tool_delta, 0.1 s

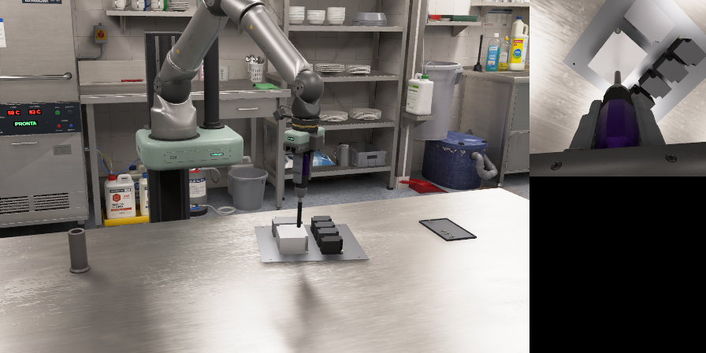R 100 388 1298, -2 100 2, 63 0 77, 31. Base. Camera 595, 0 29 96, 100 -2 0

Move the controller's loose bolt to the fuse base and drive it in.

R459498499500503500490
